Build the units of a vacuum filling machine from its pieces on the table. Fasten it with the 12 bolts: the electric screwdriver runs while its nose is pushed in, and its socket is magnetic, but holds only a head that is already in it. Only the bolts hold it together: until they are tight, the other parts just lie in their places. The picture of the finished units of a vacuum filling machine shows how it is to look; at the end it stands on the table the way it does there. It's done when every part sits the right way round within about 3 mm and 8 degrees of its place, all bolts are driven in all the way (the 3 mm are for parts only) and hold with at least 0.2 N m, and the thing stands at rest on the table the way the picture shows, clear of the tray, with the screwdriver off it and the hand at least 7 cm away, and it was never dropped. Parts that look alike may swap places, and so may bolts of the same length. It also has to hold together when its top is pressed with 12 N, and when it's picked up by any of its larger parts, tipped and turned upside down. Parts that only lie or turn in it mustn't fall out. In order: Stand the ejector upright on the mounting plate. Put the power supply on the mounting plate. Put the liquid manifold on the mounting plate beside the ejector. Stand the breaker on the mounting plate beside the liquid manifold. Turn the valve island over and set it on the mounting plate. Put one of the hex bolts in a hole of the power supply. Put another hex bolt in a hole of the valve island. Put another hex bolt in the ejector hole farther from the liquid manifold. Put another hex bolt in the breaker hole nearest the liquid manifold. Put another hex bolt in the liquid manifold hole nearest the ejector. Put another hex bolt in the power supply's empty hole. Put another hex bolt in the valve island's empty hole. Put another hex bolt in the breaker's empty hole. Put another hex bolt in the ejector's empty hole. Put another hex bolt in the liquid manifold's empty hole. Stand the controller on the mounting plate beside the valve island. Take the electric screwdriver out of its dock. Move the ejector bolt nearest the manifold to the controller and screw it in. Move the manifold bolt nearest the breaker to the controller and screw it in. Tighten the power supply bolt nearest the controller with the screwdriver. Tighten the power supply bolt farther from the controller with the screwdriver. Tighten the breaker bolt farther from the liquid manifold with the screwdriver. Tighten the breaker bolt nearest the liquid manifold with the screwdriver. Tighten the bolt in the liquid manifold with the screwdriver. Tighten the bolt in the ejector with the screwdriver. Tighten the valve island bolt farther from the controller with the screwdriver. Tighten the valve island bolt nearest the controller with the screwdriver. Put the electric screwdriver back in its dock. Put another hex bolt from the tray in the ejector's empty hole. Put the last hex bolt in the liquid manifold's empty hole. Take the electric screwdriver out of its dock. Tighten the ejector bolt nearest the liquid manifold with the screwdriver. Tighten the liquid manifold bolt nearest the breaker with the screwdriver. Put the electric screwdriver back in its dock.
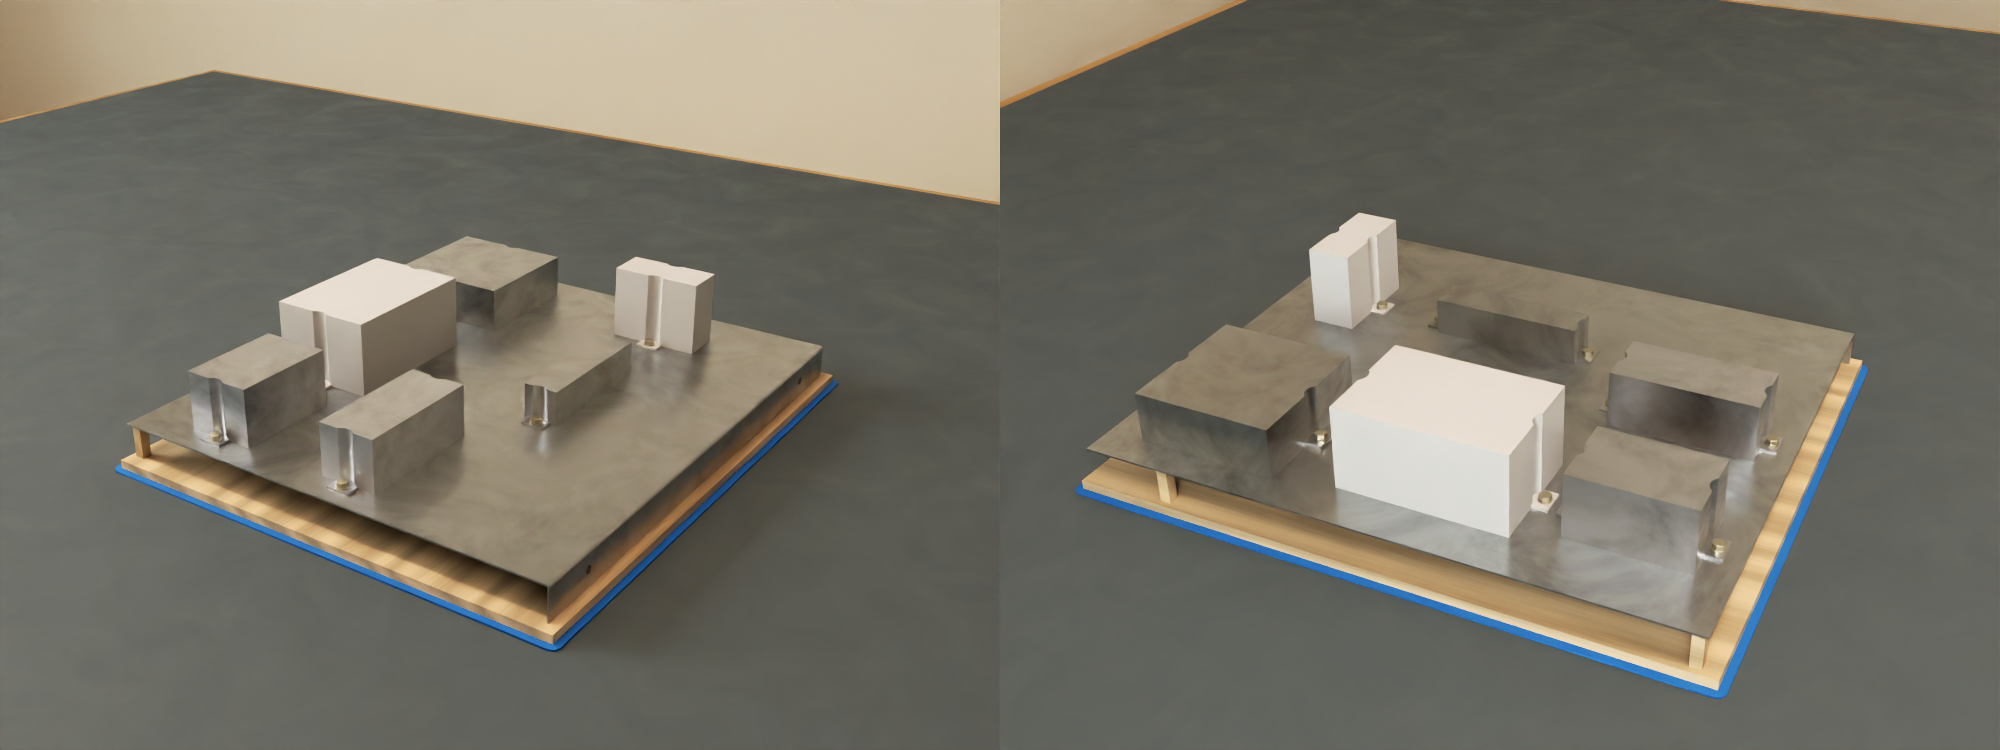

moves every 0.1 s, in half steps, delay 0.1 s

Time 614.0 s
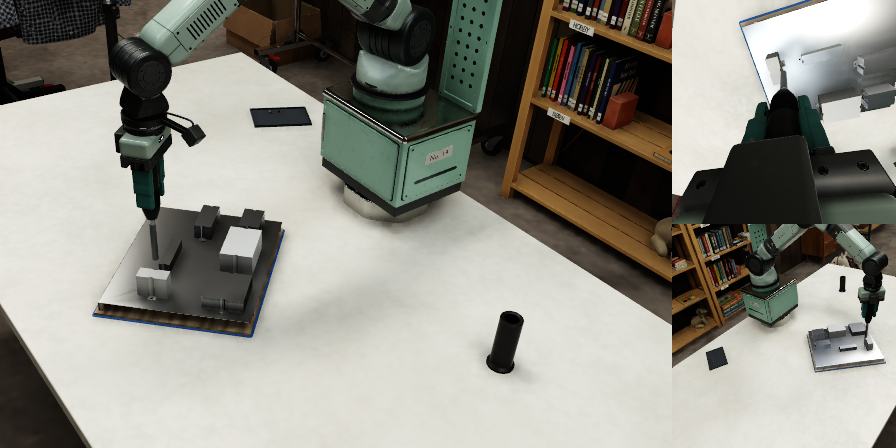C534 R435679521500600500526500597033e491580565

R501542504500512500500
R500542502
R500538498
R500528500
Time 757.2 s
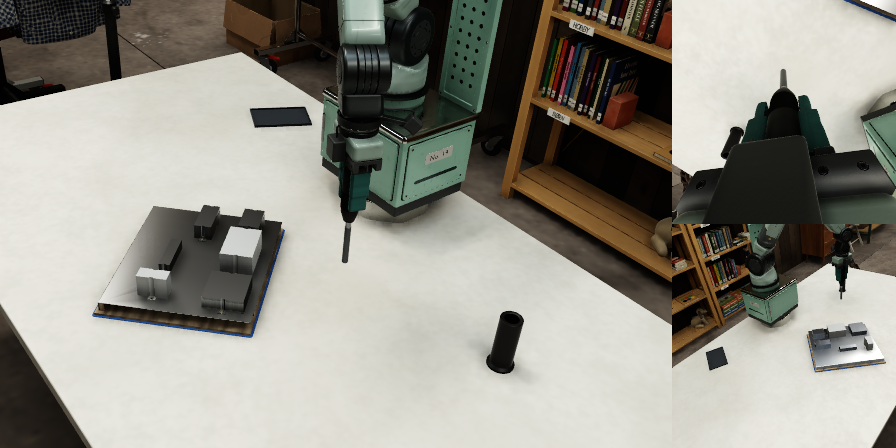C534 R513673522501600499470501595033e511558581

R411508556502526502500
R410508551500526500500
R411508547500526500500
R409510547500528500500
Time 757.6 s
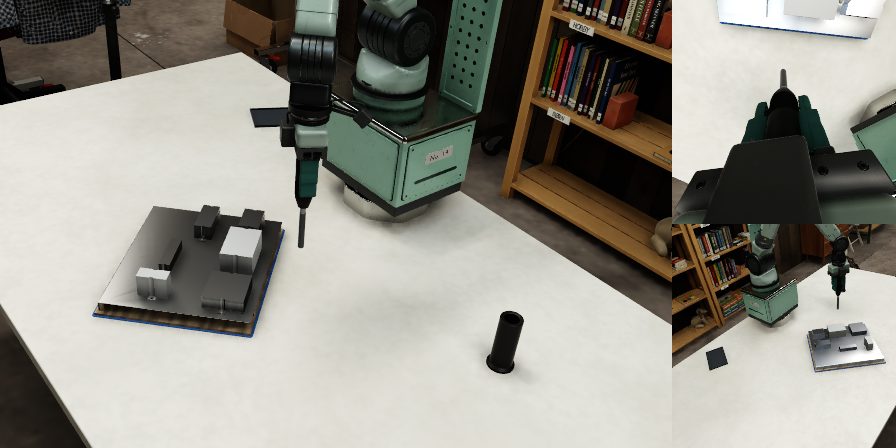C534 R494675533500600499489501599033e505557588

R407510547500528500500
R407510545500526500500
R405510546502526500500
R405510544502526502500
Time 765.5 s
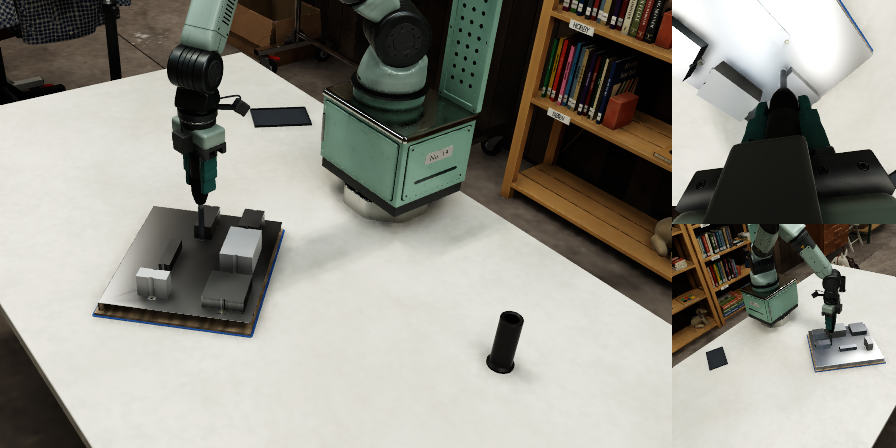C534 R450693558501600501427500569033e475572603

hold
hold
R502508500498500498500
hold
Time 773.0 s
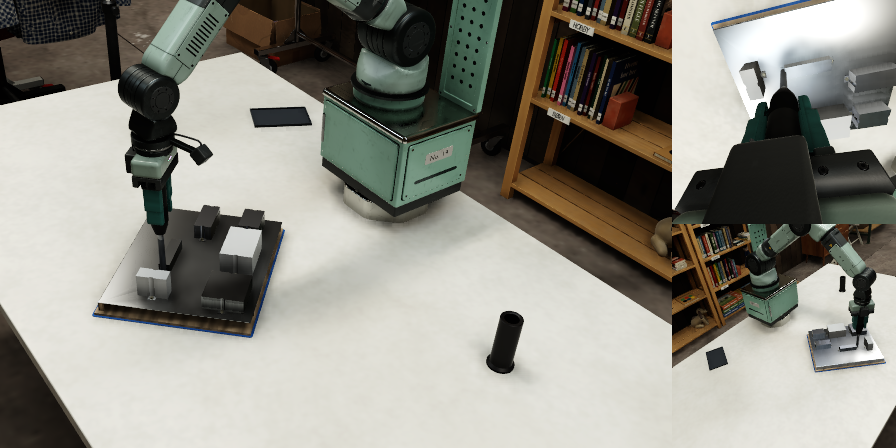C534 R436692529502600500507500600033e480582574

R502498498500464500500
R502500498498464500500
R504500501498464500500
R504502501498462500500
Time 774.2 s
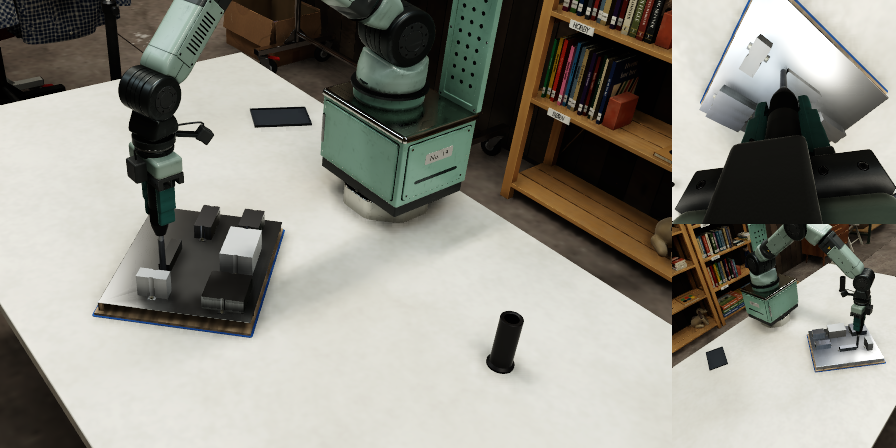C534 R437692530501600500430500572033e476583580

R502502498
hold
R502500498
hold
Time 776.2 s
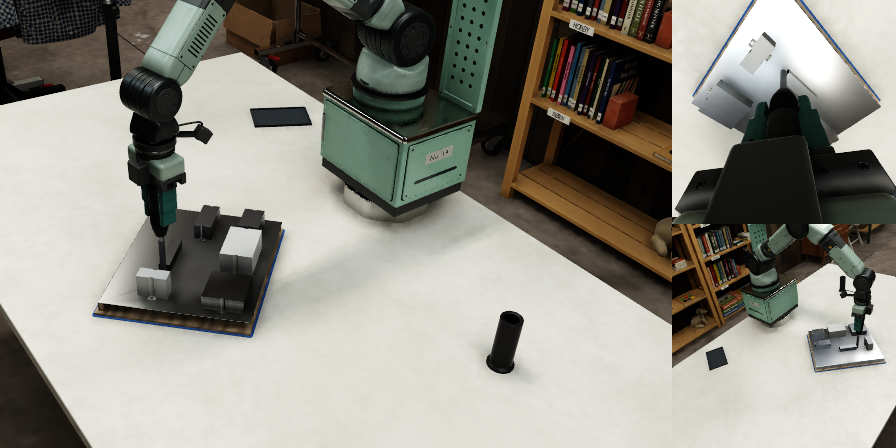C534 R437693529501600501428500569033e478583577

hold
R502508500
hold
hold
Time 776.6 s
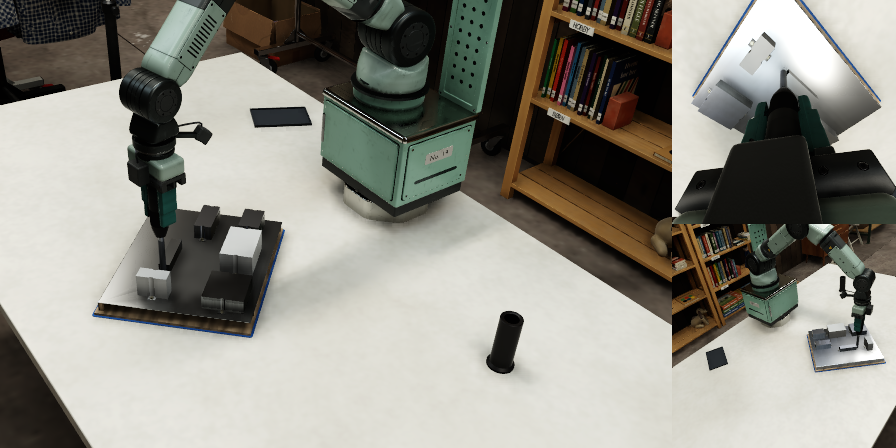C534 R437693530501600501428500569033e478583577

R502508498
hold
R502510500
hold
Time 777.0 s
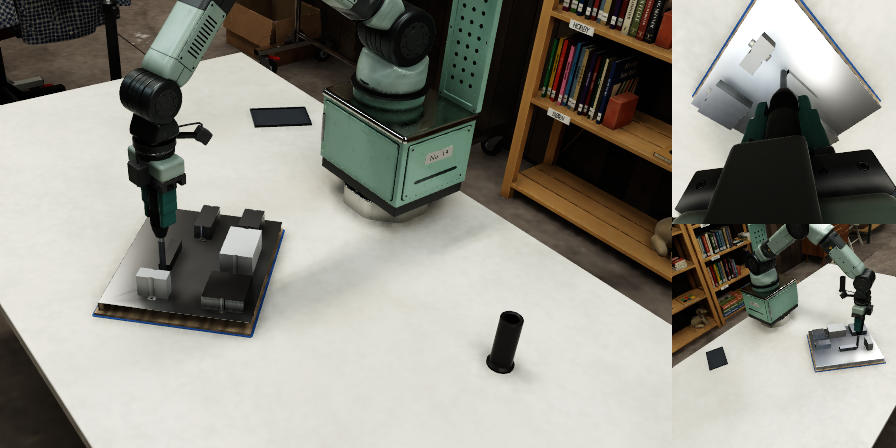C534 R437693529501600501428500569033e478583577

hold
hold
hold
hold
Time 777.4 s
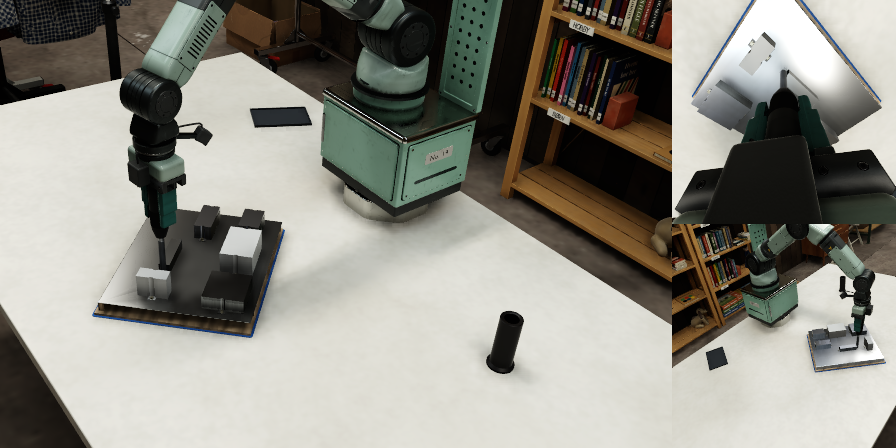C534 R437693530501600501428500569033e478583577

R502510498
hold
hold
hold
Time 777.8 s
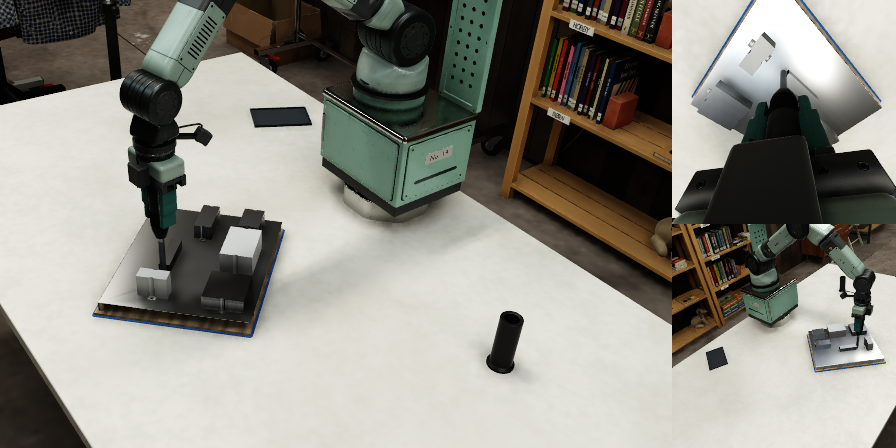C534 R437694529501600501428500569033e478583577

hold
hold
hold
R502510500
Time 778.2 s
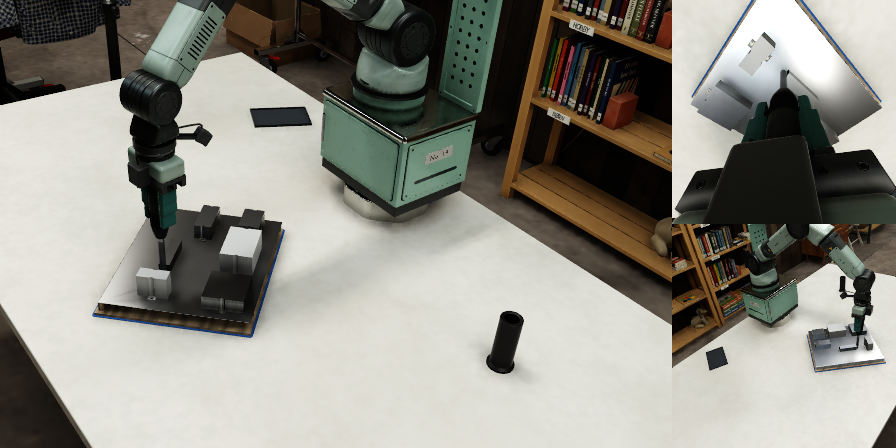C534 R437694529501600501428500569033e478583577

hold
hold
hold
hold
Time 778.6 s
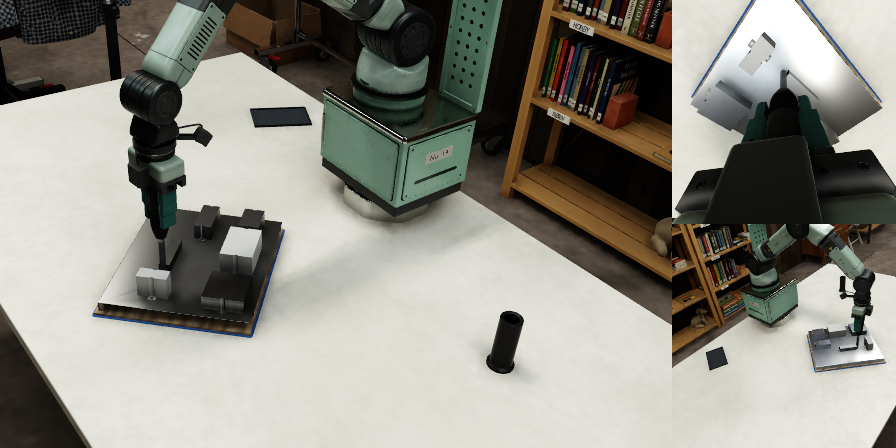C534 R437694529501600501428500569033e477583577

hold
hold
hold
hold
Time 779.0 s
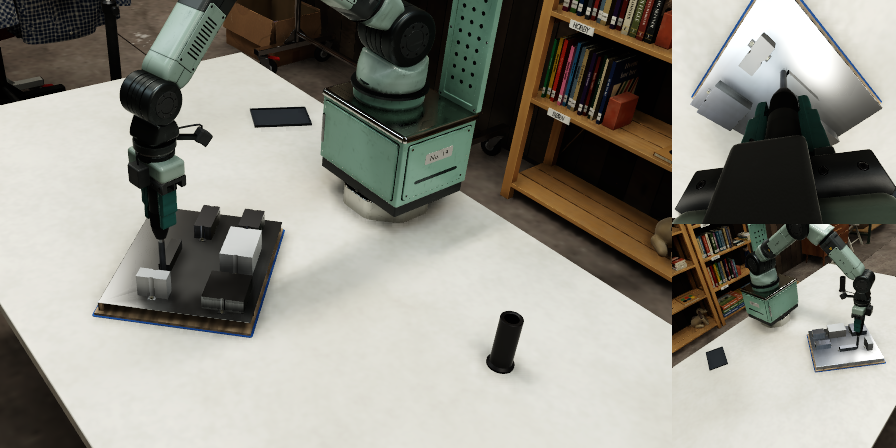C534 R437694529501600501428500569033e477583577

R502510498
hold
hold
hold
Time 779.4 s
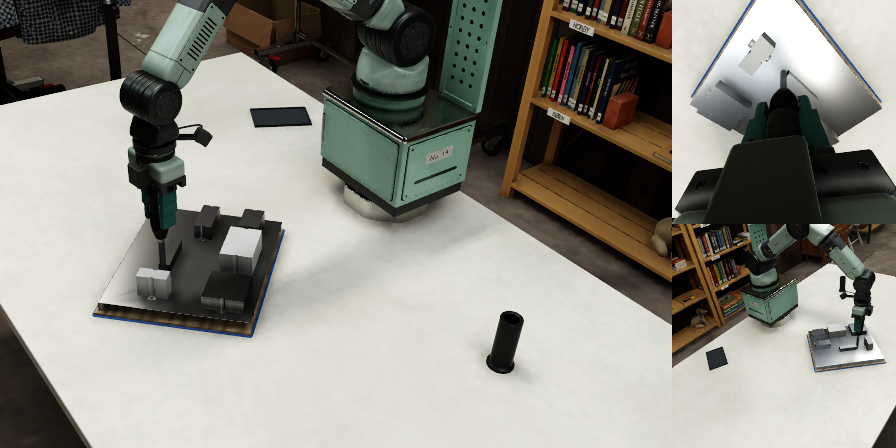C534 R437694529501600501428500569033e477584577

hold
hold
Re516500480
hold
hold
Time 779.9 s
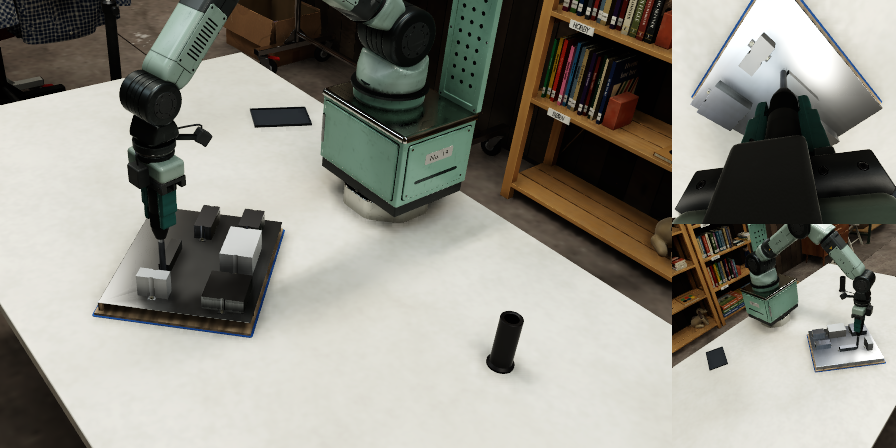C534 R437694529501600501428500569033e480583574

hold
hold
hold
R502508500
R502500500
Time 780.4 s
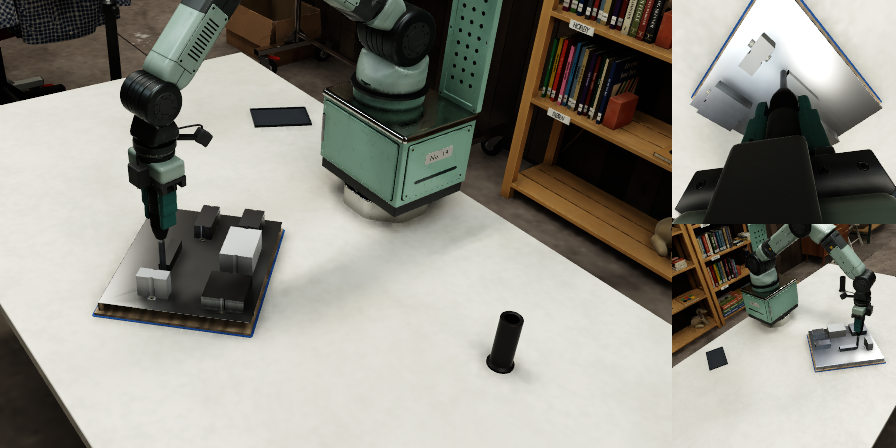C534 R437694529501600501428500569033e480583574

R500486498
R501466496
R504446490
R527448486
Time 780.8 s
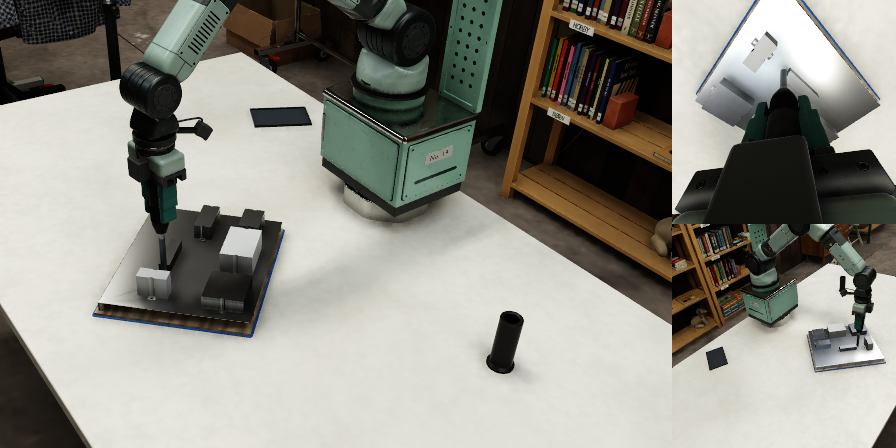C534 R437687528501600500428501569033e482580575

R560466482
R585478476500498500500
R596484476
R599486477
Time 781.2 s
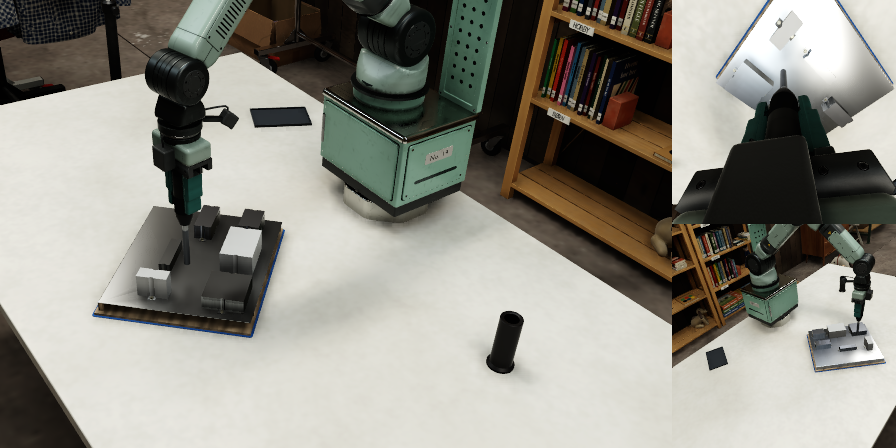C534 R453682524501600500427501568033e491572574

R602486475
R600486475
R597486476502498498500
R602486475
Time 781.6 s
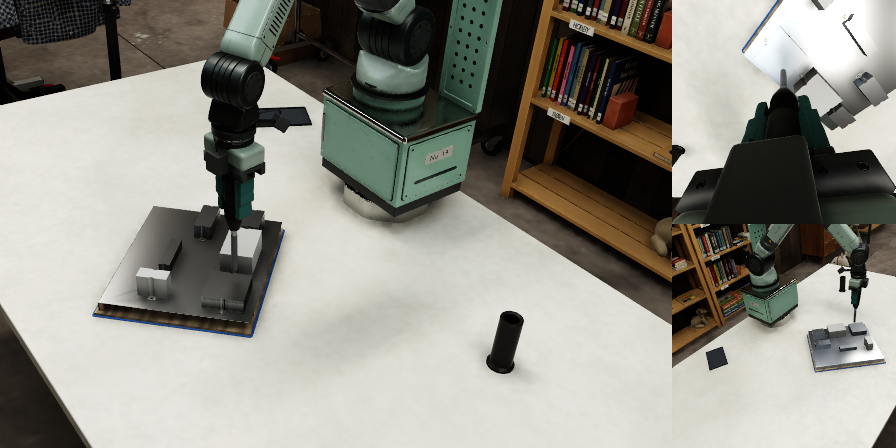C534 R475679518501600501427501568033e503566572

R602486475
R604486473
R600486475
R600486475500498498500
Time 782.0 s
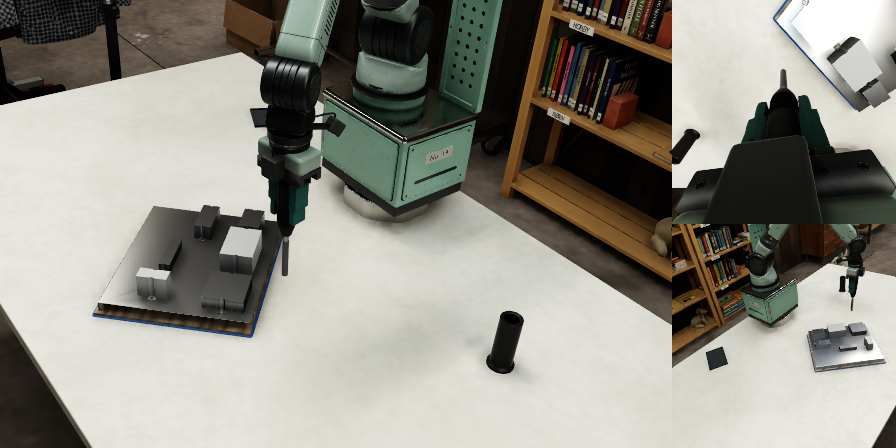C534 R497677512501600501427500568033e514563570

R600484475
R600484475
R602486475
R602488475
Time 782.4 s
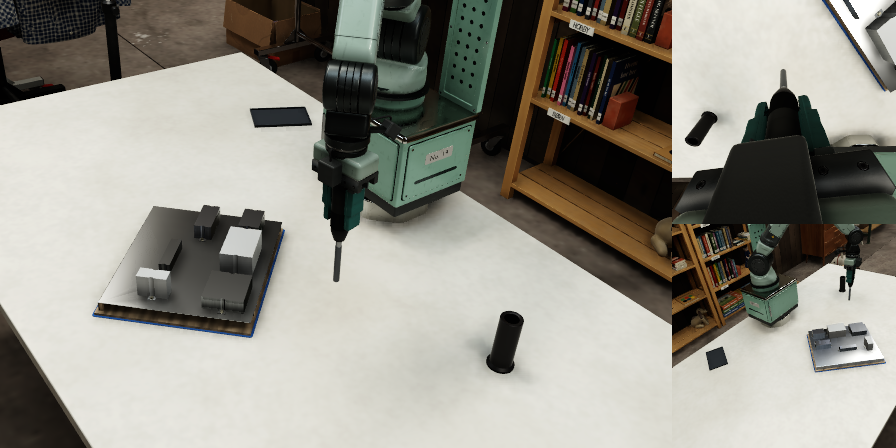C534 R520674506502600501426501567033e524562568

R598486474500498500500
R600486475
R597486476
R602486475
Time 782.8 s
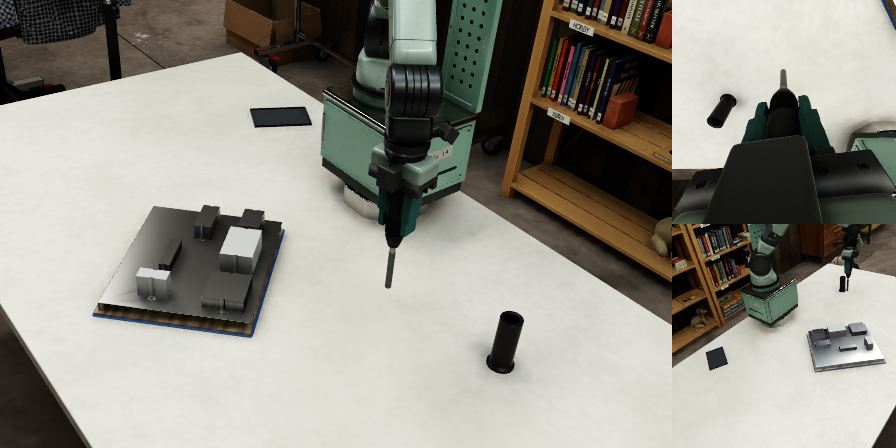C534 R541671501502600501425501567033e534563565

R602486475500498500500
R600486475
R600486475
R600486475
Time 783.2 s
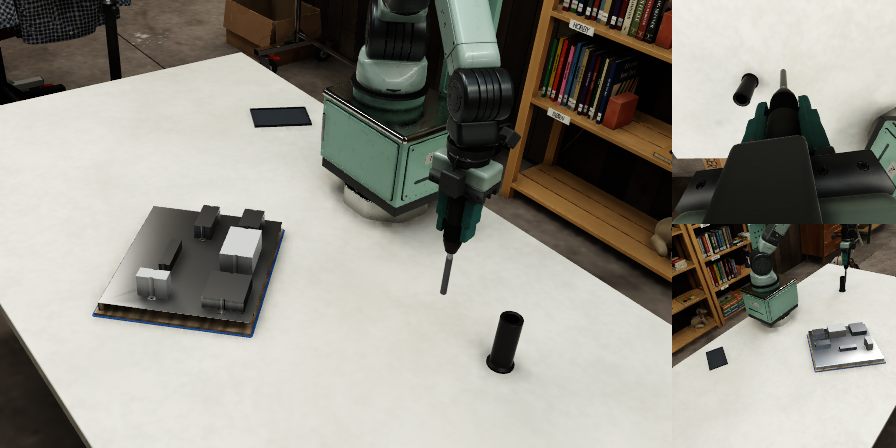C534 R563668495501600501425500566033e544566561

R600488475500498500500
R594492476
R579496479
R555506485
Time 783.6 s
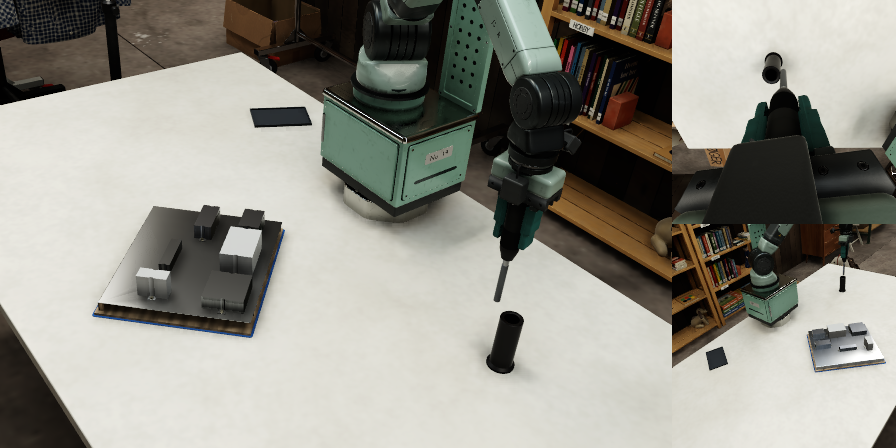C534 R583667490501600501424500565033e554571556

R525520494
R504520499
hold
hold
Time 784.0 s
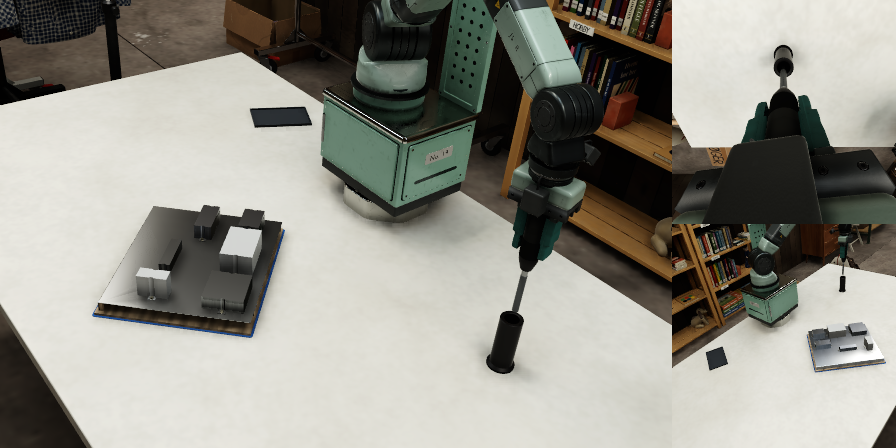C534 R586670489501600501424500565033e556574555

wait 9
R500502500
R500514500
R500532500500498502500
R502552502
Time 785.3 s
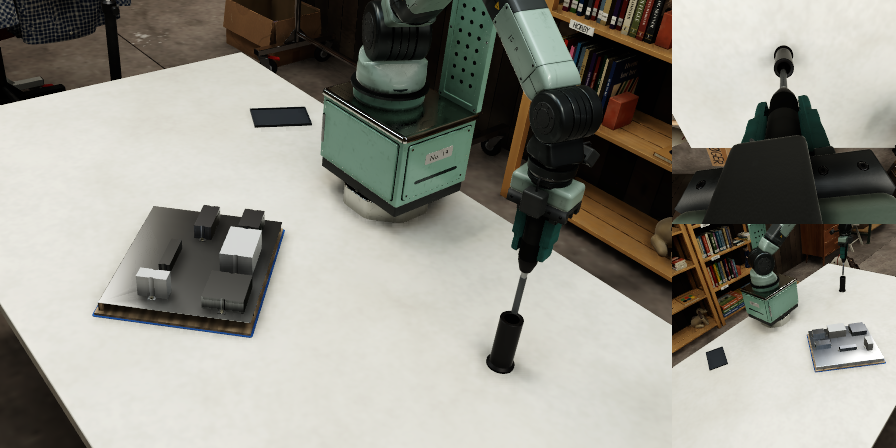C534 R586672489501600501424500565033e556575553

R502564500
R500570500
R500564500
R500552502
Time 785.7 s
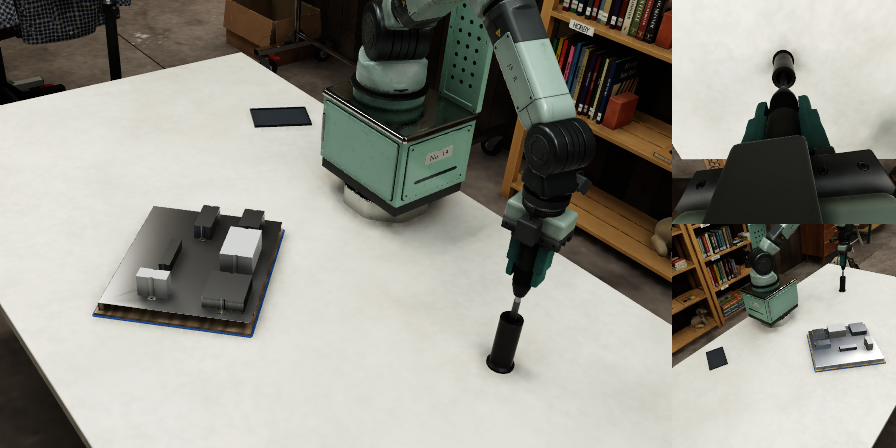C534 R586687489501600501424500565033e558582549

R500544502
R500536500
R500530500
R500514500
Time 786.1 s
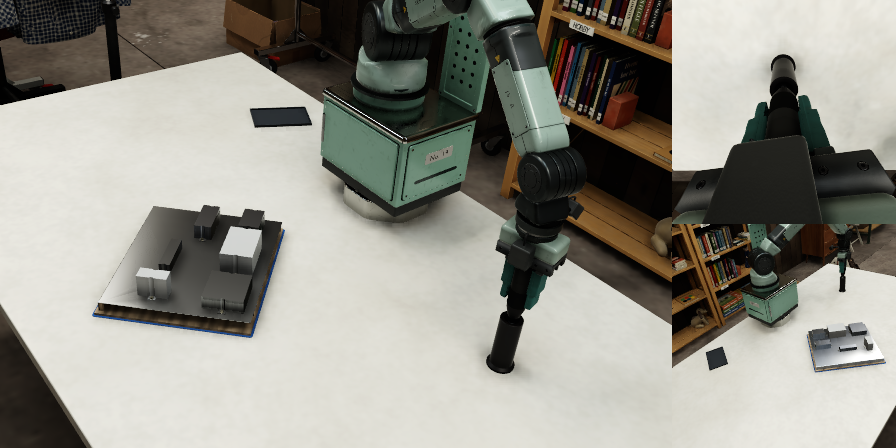C534 R586696489501600501424500565033e559586546

R500504500
hold
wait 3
R500500500
R500504500
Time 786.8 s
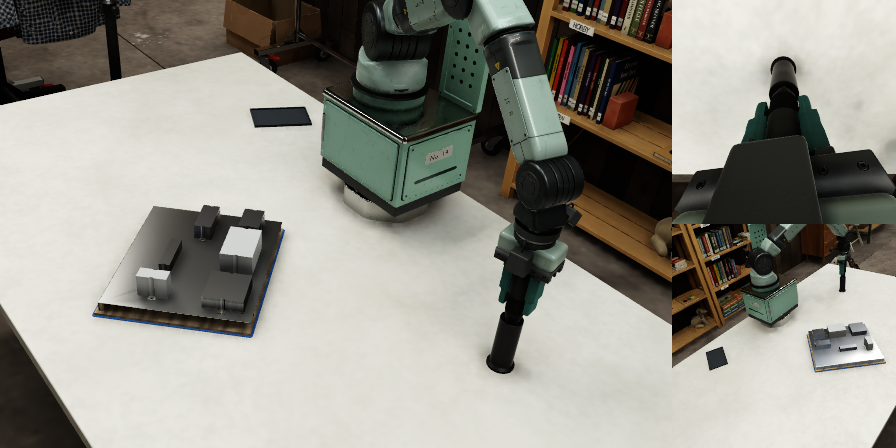C534 R586698489501600501424500565033e560587545

R500506500
R502504500
R502506500
hold
R500498500
hold
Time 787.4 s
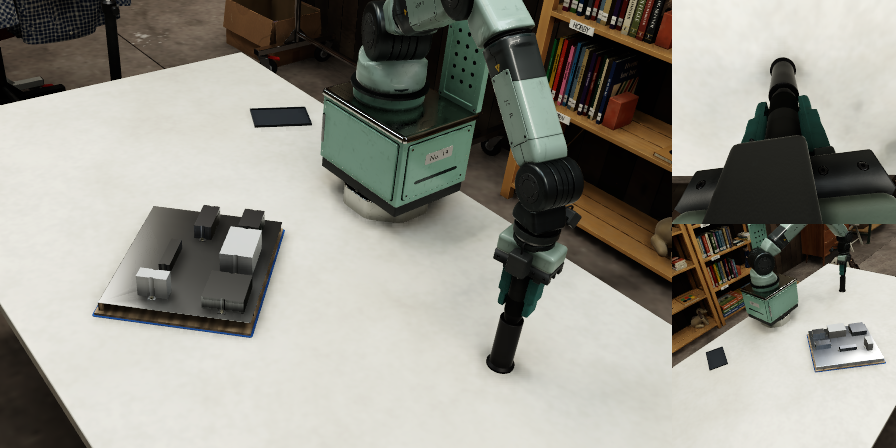C534 R586699489500600501424500565033e560587545

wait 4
R502500500500500500519
hold
hold
hold
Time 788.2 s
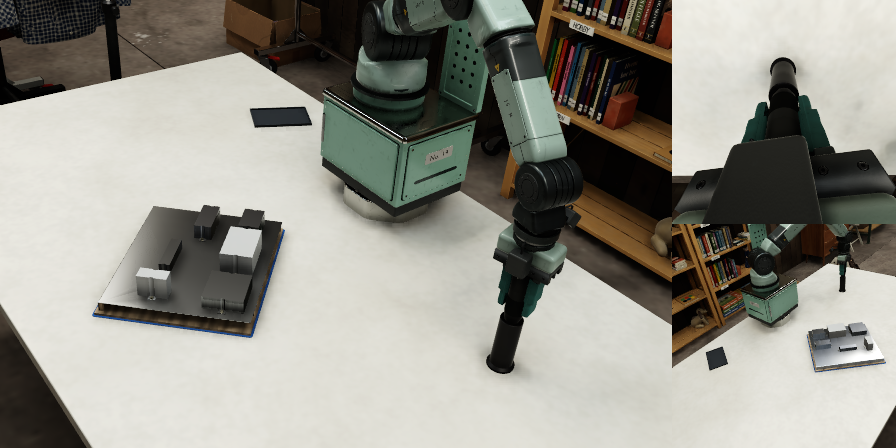C534 R586698489500600501424500565040e560587545

hold
hold
hold
hold
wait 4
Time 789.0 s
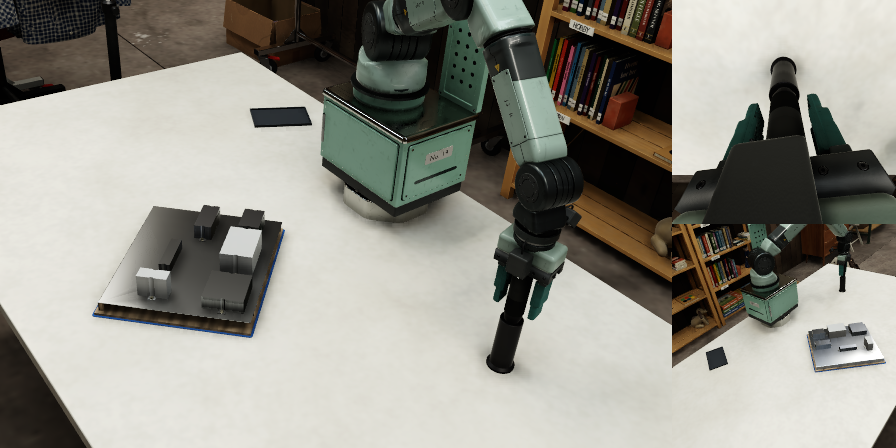C534 R586698489501600501424500565052e560587545

hold
R500498500500500500507
R500486500
R500468502500500500521
R500442500
R500422498
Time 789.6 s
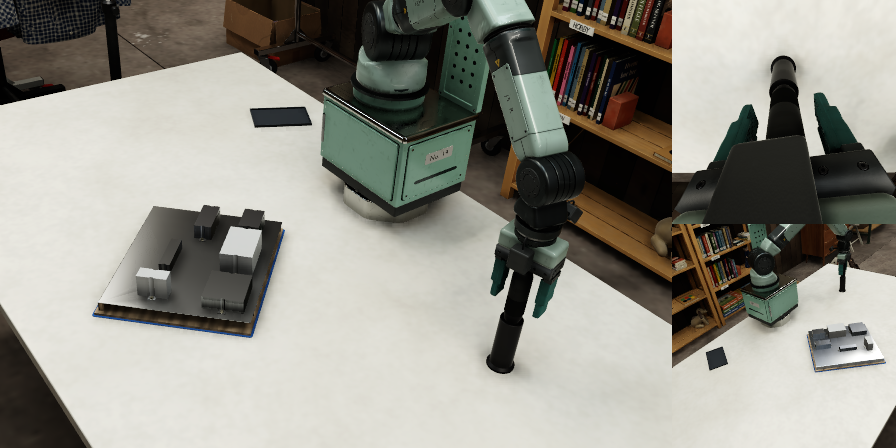C534 R586694489501600501424500565076e559583548

R500416498
R498414500
R498434502
R500454502
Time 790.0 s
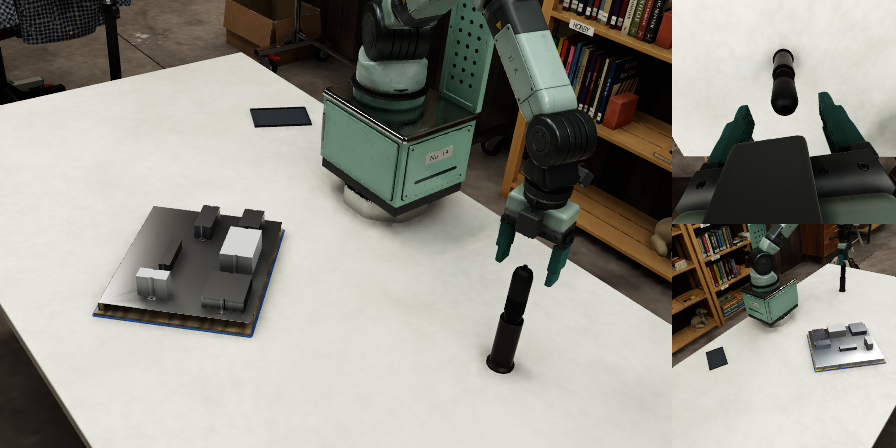C534 R586676489501600501424500565076e557575554

R500476500
hold
hold
hold
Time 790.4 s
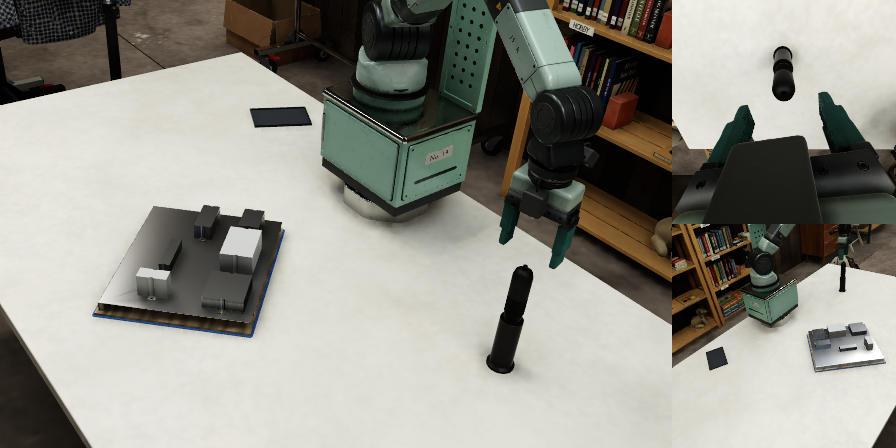C534 R586671489501600501424500565076e557574555

hold
hold
hold
hold
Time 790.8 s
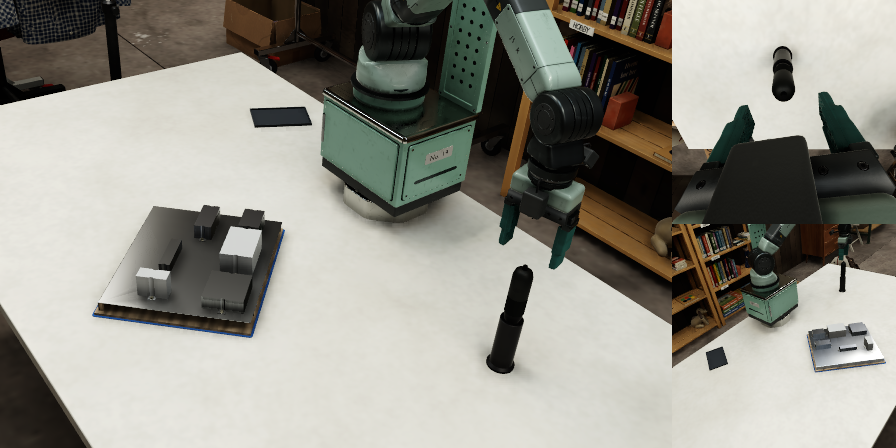C534 R586671489501600501424500565076e557574555

hold
hold
hold
hold
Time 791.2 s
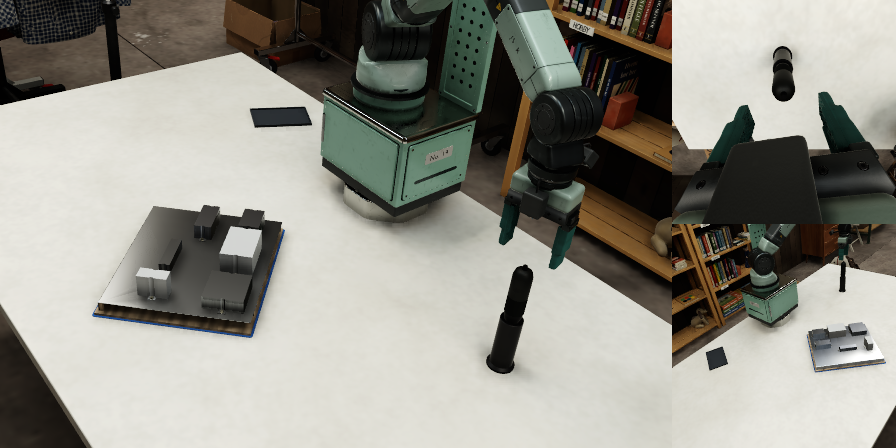C534 R586671489501600501424500565076e557574555

done
